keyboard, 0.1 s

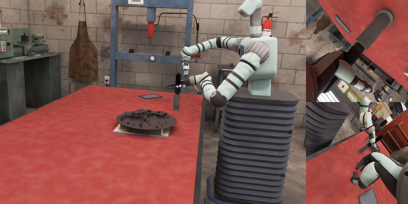R 255 350 2100, 0 100 0, -16 0 -99, 1, tips 15 29 90, 15 50 92, 6 37 62. L 135 352 1764, -86 13 -50, 46 -23 -86, 81, tips 13 9 104, 17 -89 104, 4 -88 105. Base. Camera 501, 1 25 97, 100 -5 0

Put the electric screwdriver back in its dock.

R> x1 L> d1 w1
